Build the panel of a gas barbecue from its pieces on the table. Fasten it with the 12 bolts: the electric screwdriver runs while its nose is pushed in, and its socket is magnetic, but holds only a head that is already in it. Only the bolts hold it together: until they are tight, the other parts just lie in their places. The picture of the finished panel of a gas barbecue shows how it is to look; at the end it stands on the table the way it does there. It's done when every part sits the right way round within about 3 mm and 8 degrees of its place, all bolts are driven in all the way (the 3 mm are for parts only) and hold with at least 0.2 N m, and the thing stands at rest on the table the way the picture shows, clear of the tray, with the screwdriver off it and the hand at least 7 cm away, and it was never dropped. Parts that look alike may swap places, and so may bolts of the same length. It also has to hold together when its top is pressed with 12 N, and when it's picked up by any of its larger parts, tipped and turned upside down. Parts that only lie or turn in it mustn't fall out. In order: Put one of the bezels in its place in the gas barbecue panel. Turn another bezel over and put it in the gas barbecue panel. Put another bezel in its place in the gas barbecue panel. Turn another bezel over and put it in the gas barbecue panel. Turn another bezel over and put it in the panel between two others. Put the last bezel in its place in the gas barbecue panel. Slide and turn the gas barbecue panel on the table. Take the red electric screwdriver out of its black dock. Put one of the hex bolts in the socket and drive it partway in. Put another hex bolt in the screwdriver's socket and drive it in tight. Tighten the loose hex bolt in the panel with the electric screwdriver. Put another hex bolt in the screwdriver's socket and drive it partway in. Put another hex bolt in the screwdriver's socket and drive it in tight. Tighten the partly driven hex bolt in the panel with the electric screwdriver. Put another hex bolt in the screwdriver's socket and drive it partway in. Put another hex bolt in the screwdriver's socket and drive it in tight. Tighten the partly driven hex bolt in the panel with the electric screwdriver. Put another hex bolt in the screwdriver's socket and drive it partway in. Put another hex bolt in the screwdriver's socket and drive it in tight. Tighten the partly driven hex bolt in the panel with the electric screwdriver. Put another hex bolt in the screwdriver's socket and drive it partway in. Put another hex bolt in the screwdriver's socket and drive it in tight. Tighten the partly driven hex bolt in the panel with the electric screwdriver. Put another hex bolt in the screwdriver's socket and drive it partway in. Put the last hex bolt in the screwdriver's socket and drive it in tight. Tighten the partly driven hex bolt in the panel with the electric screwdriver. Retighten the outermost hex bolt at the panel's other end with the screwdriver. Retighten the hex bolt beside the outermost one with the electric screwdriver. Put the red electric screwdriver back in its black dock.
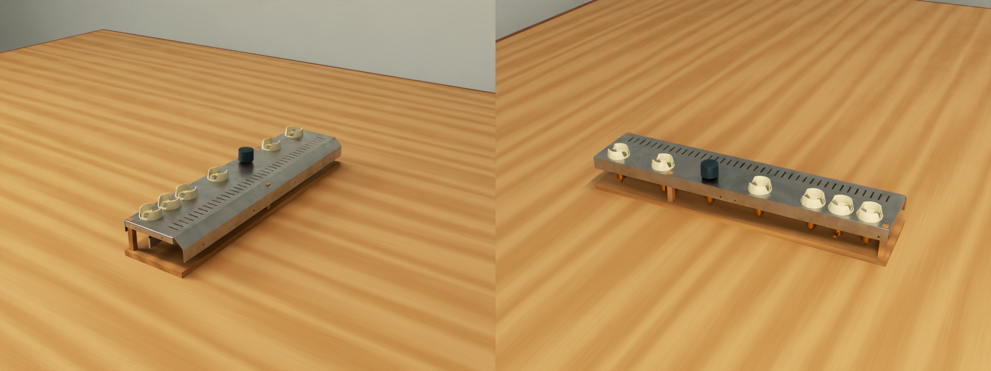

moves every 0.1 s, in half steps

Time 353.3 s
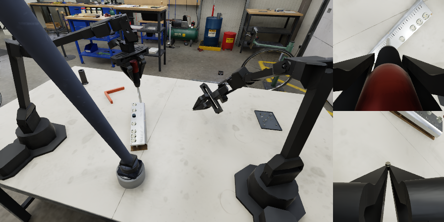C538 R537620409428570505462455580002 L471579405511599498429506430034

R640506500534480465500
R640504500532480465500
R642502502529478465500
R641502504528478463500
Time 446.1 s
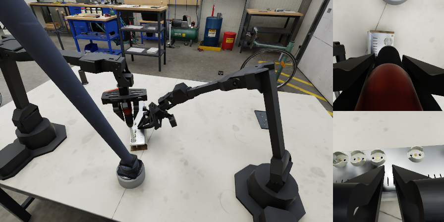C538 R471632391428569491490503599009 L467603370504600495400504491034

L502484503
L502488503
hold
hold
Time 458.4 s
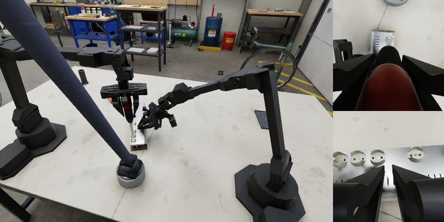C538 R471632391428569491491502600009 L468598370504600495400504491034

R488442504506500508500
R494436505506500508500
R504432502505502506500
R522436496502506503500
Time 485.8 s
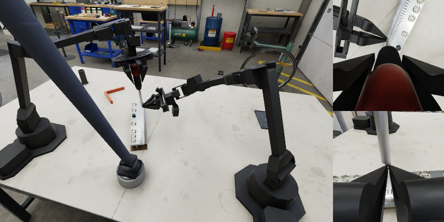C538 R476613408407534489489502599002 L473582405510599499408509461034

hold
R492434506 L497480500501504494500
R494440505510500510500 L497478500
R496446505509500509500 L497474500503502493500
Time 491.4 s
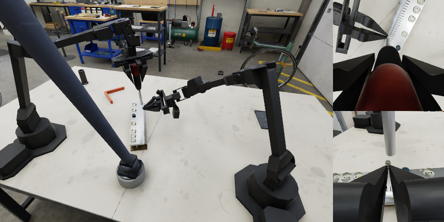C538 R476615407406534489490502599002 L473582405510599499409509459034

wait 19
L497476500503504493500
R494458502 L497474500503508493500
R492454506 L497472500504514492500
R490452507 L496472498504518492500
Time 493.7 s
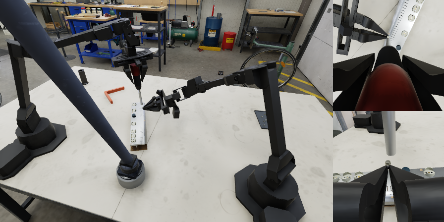C538 R476615407407534489490503599002 L473582405510599499408509463034

R489448508 L496472498504518492500
R490446507509498509500 L496472498504516492500
R491444504
R492444503
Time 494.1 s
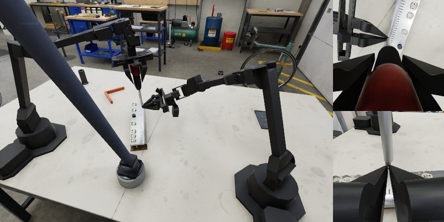C538 R475613407406534489489502599002 L473582405510599499405509471034

R492446503507500507500 L496472498503506493500
L495472496503514493500
R494448502 L495472496504522492500
L496472495504526492500
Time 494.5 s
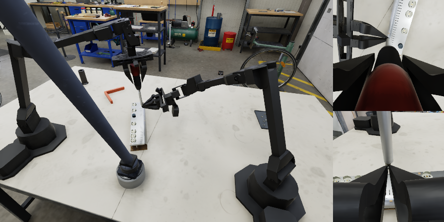C538 R475613407407534489489503599002 L472582405510599499403509477034

R492446503
R494446505 L499472496500496490500
R495446506 L500472497499472491500
L497472500497454492500
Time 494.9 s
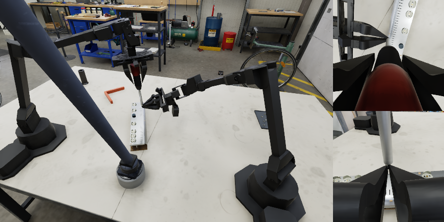C538 R475613407407534489489503599002 L473582405510599499404510475034

R495444506 L494474502498454494500
L493474500501474494500
L492474499502502496500
L492474499504530495500
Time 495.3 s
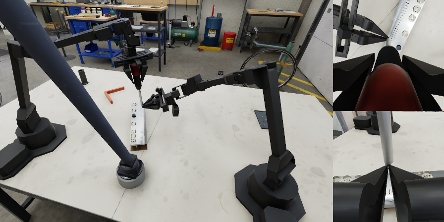C538 R476613407407534489489503599002 L472582405510600499408509463034

R495444506510502510500 L492474496505548494500
L498474494506552491500
R495442506 L499474496505540489500
L502474499503508490500
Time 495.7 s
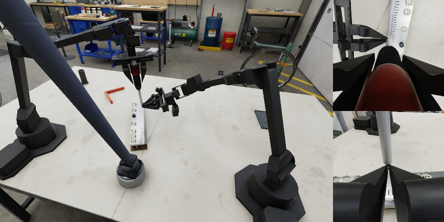C538 R475613408407534489489502599002 L472582405510599499401510487034

L500474500499476491500
L498476501497452492500
L497476502498454494500
L494476499501486494500
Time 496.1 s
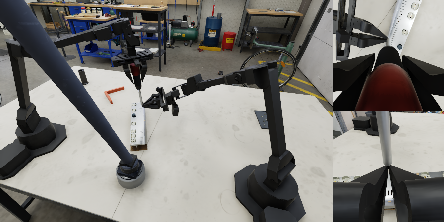C538 R476612408406534489490502599002 L473582405510599499406509467034

R494446502 L493476497504524495500
R494444502 L496476498506550495500
R494442502 L498478497508558494500
R494440502507500510500 L499478498505546494500
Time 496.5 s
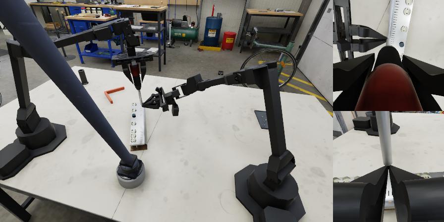C538 R475612408406534489489502599001 L472582405510599499401510492034

L500478500504522495500
R495438504510500510500 L499480498498484494500
L499480498494448495500
L499480498492418496500
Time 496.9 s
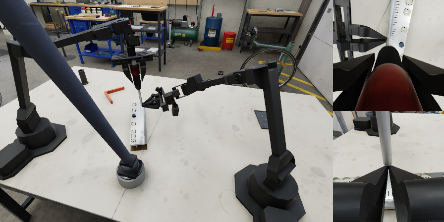C538 R475612408406534489489502599001 L472582405510599499401510487034

L499480498490416497500
L499480498495450496500
L499480498499486496500
L500482500501506494500
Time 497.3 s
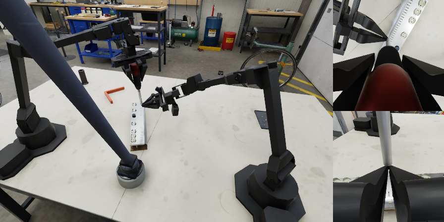C538 R475612407406533489489502599001 L472582405510599499411508455034

R496444505
R496450505507500507500 L499478498
R498456504 L499474498503500493500
hold
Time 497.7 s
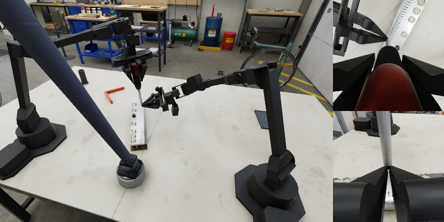C538 R475612407406533489489502599001 L472582405510599499410508456034

hold
hold
hold
hold
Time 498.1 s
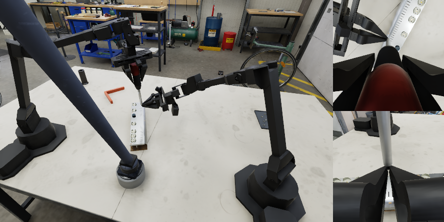C538 R475611407406533489489502599001 L472582404510599499410509456034

hold
hold
hold
hold
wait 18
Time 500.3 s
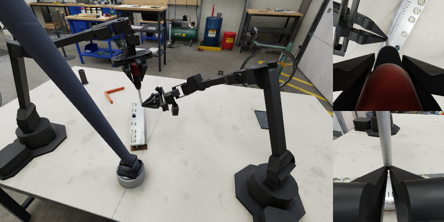C538 R475611407406533489489501599002 L472582404510599499410509456034

R498458504506500505515
R498458504506500505508
hold
hold
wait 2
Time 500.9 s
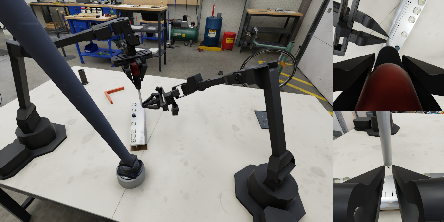C538 R475611407406534489489502599009 L472581404510599499410509456034

hold
hold
hold
hold
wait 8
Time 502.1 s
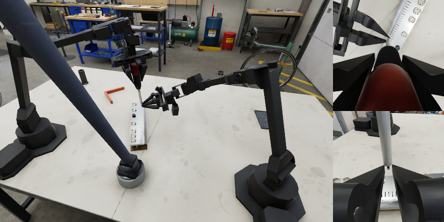C538 R475611407406534489489502599009 L472581404510599499410509456034

hold
hold
hold
hold
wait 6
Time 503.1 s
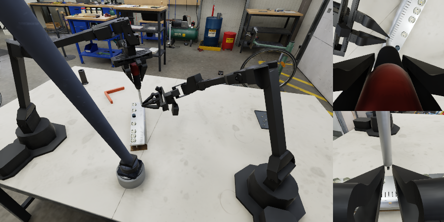C538 R475611407406533489489502599009 L472581404510599499410509456034

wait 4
R497470502504500505500 L500476500
R498488501502500503500 L500478500501500494500
R500498500501500502500
R501502502 L500476500
R499500498 L499466496501502492500
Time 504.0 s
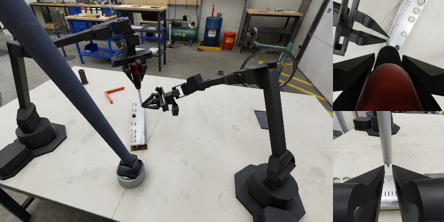C538 R475612407406534489489501599009 L472581404510599499410508456034

R497490492503500498500 L496454491503502490500
R494492477505500489500 L493456480503506490500
R489502461508500477500 L489466468501510492500
R485508444510498466500 L487478451501516492500
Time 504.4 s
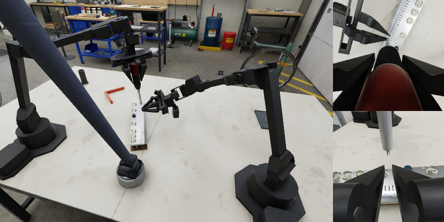C538 R475616404410542489490503599009 L472581402510600499409508459034

R483512436512498459500 L484490433501522494500
R483520436512498459500 L484504416501528494500
R485524442514498461500 L482514400499534496500
R489530454511498467500 L480520394499534496500
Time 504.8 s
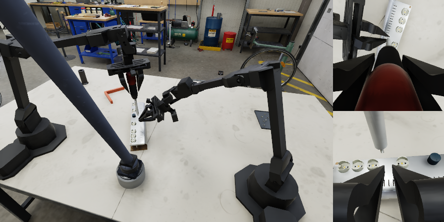C538 R472625394423563489490504599009 L470586390507600497404506473034

R492538469508498477500 L481522398499534496500
R496534484505498486500 L483522411498530494500
R498532494 L486520426500524493500
R500524500 L491514447500516493500
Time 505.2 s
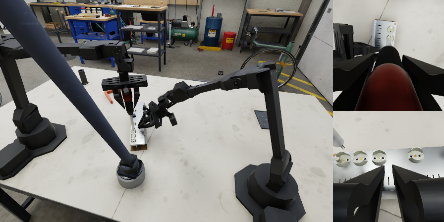C538 R472631391429570490489503599009 L467595376504600496401504488034

R498512501 L494508465500510493500
L496500481
R498504501 L499494491499504491500
L499486496
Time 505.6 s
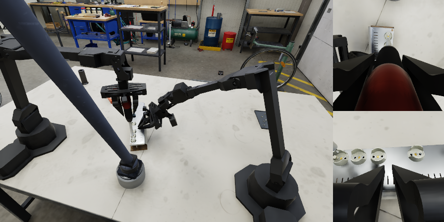C538 R472632391429570490489503599009 L467599373504600496400503491034

hold
hold
hold
L500472497
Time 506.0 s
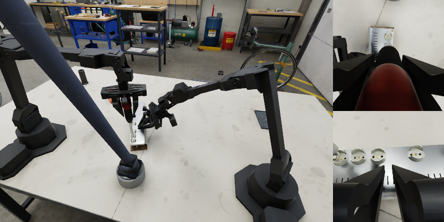C538 R472632391429570490489503599009 L467600372504600495400504492034

hold
hold
hold
hold
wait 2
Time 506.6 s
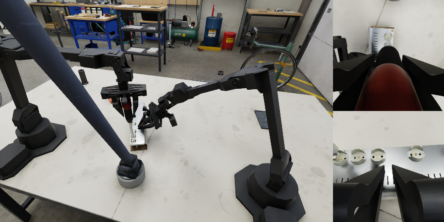C538 R472632391429569490489503599009 L467600372504600495400504492034

hold
hold
hold
hold
hold
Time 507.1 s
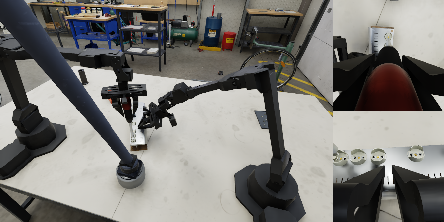C538 R472632391429569490489503599009 L467600372504600495400504492034

hold
hold
hold
hold
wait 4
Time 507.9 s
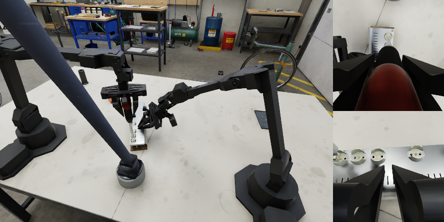C538 R472632391429569490489503599009 L467600372504600495400504492034

hold
hold
hold
hold
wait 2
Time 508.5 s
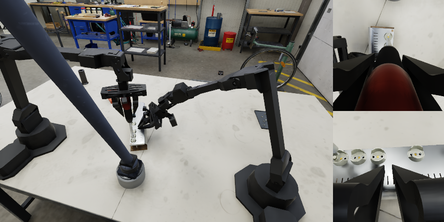C538 R472632391429569490489503599009 L467600372504600495400504492034

L500478500500500493500
L501486502
L501490504
hold
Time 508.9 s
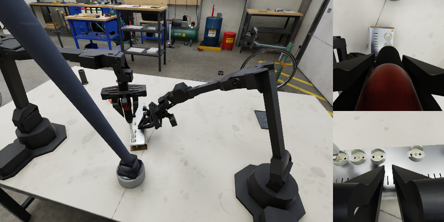C538 R472632391429569490489503599009 L467601372504600495400504492034

hold
L502480503500498493500
hold
hold
